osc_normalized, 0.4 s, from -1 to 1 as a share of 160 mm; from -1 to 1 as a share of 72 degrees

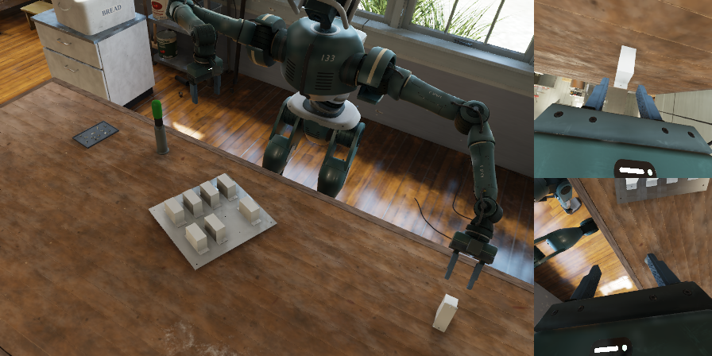R 371 -250 283, 1 0 -100, 96 -26 1, 82. L 492 675 104, 79 1 -61, -1 100 0, 49. Base. Camera 1369 526 1091, -65 -34 -68, -51 86 5

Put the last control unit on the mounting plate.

[0.000, 0.000, 0.000, 0.000, 0.000, 0.000, -0.48, 0.152, 0.007, -0.187, 0.006, 0.000, 0.006, 0.12, 0.000, 0.000, 0.000]
